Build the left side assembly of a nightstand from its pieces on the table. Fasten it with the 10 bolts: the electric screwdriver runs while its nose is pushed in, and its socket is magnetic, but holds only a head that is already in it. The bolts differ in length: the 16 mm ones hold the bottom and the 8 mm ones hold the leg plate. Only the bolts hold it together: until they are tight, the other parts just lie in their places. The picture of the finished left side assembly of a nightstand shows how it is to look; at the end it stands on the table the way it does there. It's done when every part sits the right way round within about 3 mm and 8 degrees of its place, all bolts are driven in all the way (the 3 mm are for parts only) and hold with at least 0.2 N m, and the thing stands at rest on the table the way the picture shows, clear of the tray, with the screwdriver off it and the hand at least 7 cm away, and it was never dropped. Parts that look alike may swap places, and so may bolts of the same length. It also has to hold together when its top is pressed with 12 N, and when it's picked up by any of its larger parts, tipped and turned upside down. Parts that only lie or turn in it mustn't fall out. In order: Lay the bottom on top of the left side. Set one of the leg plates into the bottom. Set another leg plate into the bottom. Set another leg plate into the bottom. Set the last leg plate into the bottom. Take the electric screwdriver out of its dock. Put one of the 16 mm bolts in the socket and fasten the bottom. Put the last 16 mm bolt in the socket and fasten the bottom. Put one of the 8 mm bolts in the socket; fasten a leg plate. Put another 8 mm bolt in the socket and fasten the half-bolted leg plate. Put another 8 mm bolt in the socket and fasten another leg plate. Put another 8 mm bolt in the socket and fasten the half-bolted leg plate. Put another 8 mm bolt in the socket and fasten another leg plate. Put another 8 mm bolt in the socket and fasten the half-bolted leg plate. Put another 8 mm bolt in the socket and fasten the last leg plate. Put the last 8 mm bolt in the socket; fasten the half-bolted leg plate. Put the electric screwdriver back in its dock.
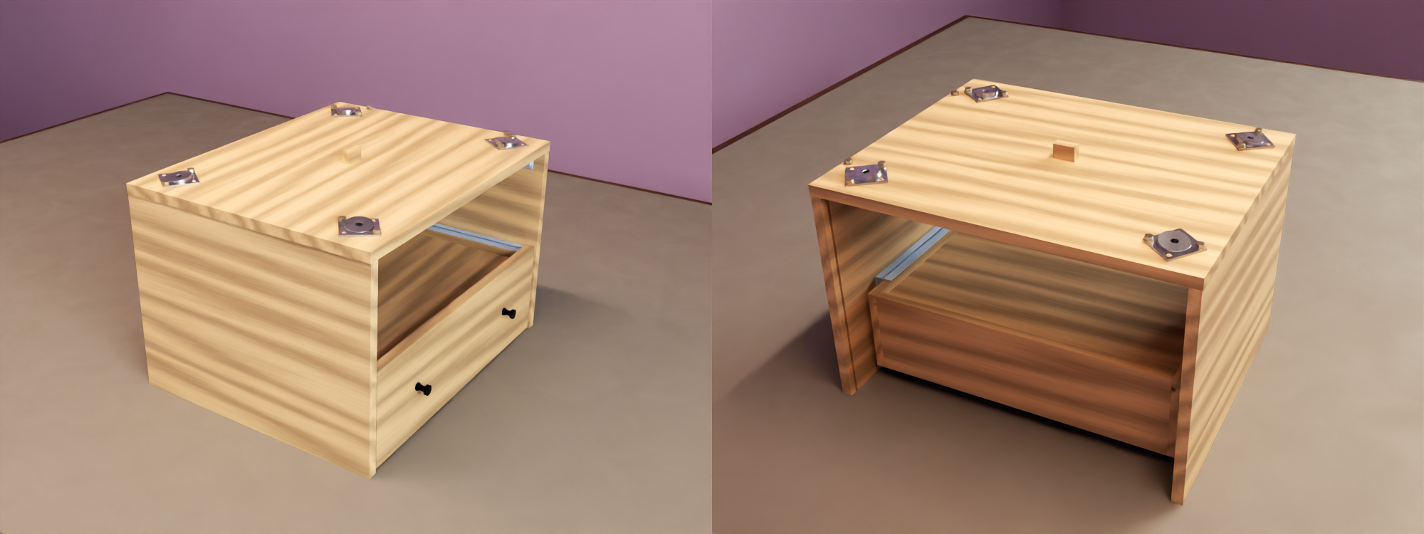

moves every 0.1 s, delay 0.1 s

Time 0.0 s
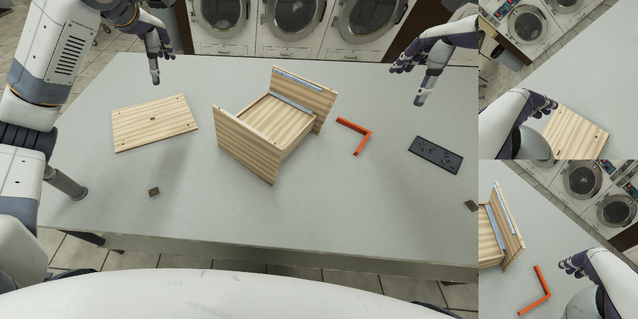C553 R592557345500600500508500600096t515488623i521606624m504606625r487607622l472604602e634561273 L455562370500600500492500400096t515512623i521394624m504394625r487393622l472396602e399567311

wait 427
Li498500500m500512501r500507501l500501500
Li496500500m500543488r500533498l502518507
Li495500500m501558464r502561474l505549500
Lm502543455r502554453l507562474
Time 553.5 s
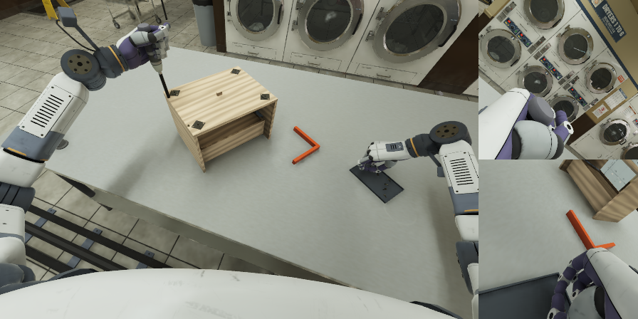C553 R614641344493600502404493528000t518541605i520554607m507544564r490542557l478541551e621599263 L462552385600500506506509401000t534435602i520461567m506462567r491467563l479469561e385585288

hold
hold
hold
Ll499490486
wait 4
Lm499492489
hold
hold
Lt500496498
hold
hold
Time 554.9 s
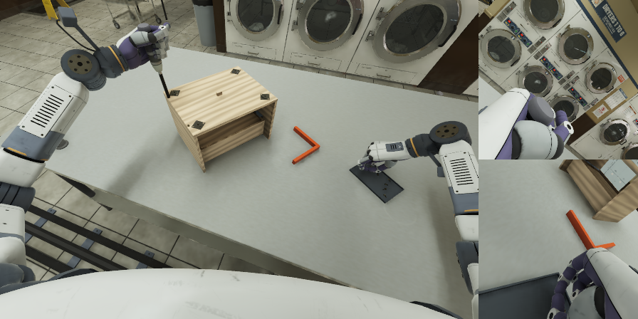C553 R614641344493600502404493528000t518541605i520554607m507544564r490542557l478541551e621599263 L462552386600500506506509401000t535435602i520461567m505462567r490467563l479469561e385585288

Lt499496497i500493489
hold
hold
hold
Lr498490490
hold
Li501493489
Lm500492489
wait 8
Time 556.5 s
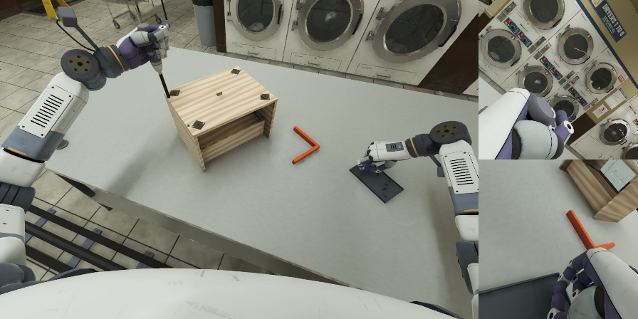C553 R614641344493600502404493528000t518541605i520554607m507544564r490542557l478541551e621599263 L462552386600500506506509401000t535435602i520461567m505462567r491467563l479469561e385585288

Lr499489491
hold
Ri500497499
hold
Ll499490485
Rt501504498 Lt498497498
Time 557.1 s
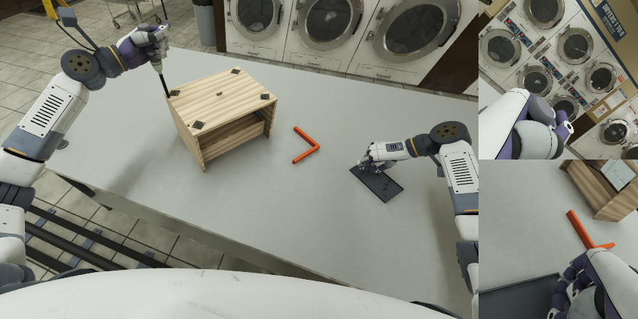C553 R614641344493600502404493528000t518541606i519554608m507544564r490542557l478541551e621599263 L462552386600500506506509401000t535435602i520461567m505462567r491467563l479469561e385585288

hold
hold
Ll499490486
hold
hold
hold
hold
Lt499496498
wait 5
R499495501500499500500 L499505501
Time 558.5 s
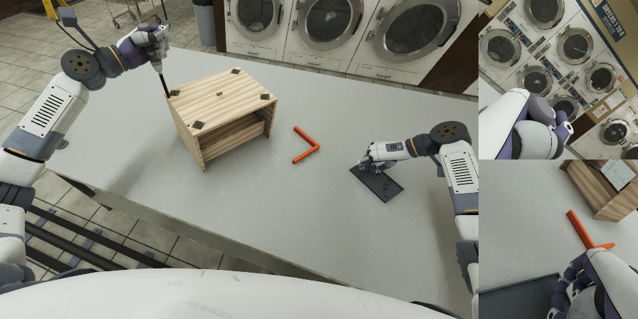C553 R614641344493600502404493528000t519541606i519554608m507544564r490542557l478541551e621599263 L462552386600500506506509401000t534435602i520461567m505462567r491467563l479469561e385585288

R497488501501499500500 L499498501
R489480500505497502500 L501488500
R478475498509494505500 L504479498498501499500t500496498
R471471497512491507500 L511470493498502500500
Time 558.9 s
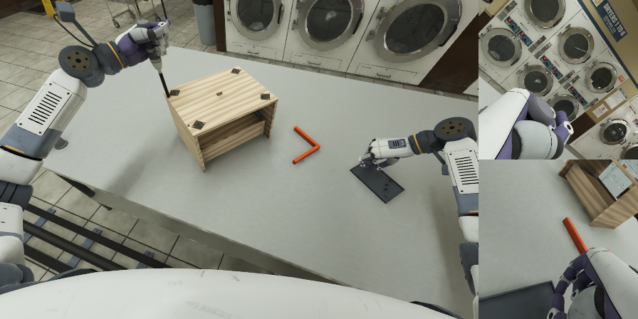C553 R612636344492600505404491526000t519541606i519554608m507544564r490542557l478541551e622599261 L462551385600500505505507400000t534435602i520461567m505462567r491467563l478469560e384583288

R468471496513489508500t500503498 L519472490498504501500
R466472497514489509500 L527475487498505501500t499496497
R464472498514489509500 L533479485497507502500e502483513
R465472498514489509500 L535481482497508502500
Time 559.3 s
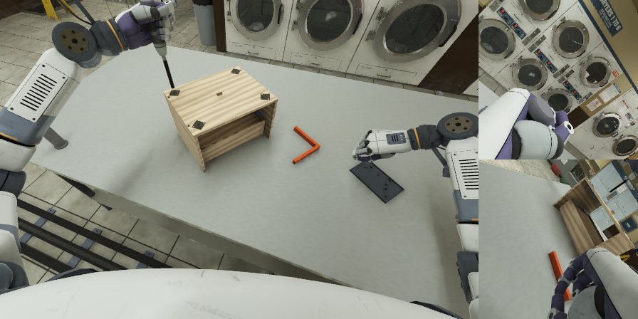C553 R597623343478595523403476506000t519541606i519554608m507544564r490543557l478541551e620602258 L471538381600500499499504400000t535435602i520461567m505462567r491467563l478469560e384577292

R465471497515489509500 L536482481498508502500
R465472497514489509500 L537482481498508502500
R464472497514489509500 L538482481497508502500e511485517
R464472498514489509500 L538482481497508502500i501493488
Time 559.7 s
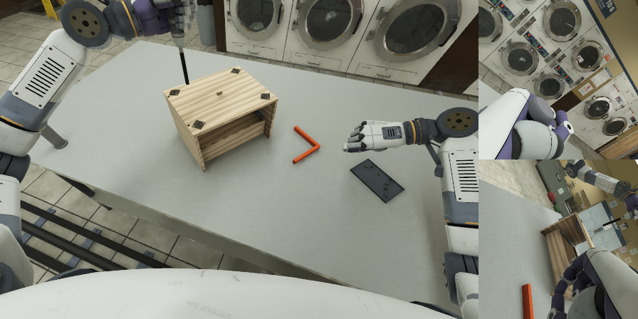C553 R581610343462585537407465485000t519541606i519554608m507544564r490543557l478541551e617606258 L486531373599501487487500401000t535435602i520461567m505462567r491467563l478469560e387571299

R465472498515489509500 L538482481497508502500
R465473498515489509500 L538483481497508502500
R465472498514488509500 L539483482497508502500
R466472498514489509500 L538483482497507502500
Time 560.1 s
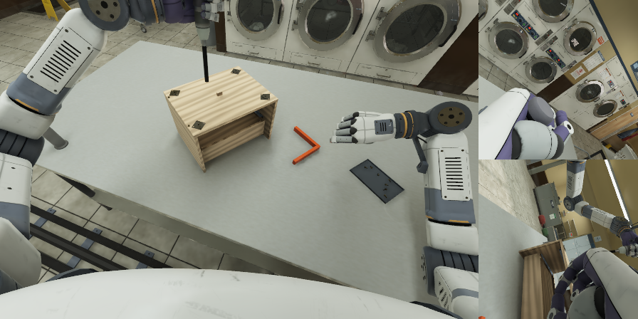C553 R568599342448572545415460465000t519541606i519554608m507544564r490543557l478541551e611610261 L500525365597502477477496403000t535435602i520461567m505462567r491467563l478469560e394566307

R465472499514489509500 L538482482497508502500e522484519
R465472499515489509500 L538482481498508502500
R465473499514489509500 L537483481498508502500
R465472499514489509500 L536483482497507502500i501493489
